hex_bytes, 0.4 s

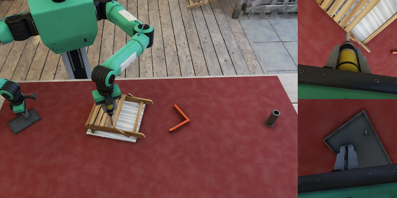R -669 1121 807, -1 100 1, 32 1 -95, 5. L -171 895 682, 0 100 0, 92 0 39, 34. Base. Camera 1136, 1 77 64, 100 -1 0

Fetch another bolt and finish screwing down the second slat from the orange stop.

8218017FE800800800EED800800800800800800FF5800800800
